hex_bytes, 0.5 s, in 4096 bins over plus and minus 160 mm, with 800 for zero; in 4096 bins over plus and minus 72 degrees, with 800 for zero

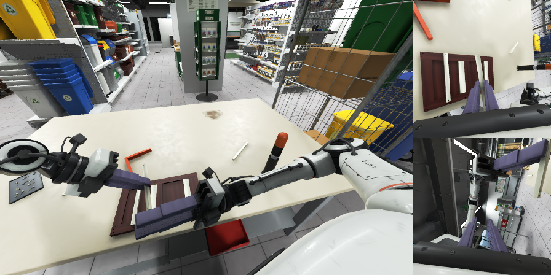R -123 296 106, -84 -31 -44, -27 95 -15, 30. L -200 388 257, 56 77 29, 73 -63 26, 12. Base. Head -28 38. Camera 528, 0 61 79, 100 0 0

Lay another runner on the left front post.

800800800800800800C4C85F6CB9CEA387A7875FFF800800800800800
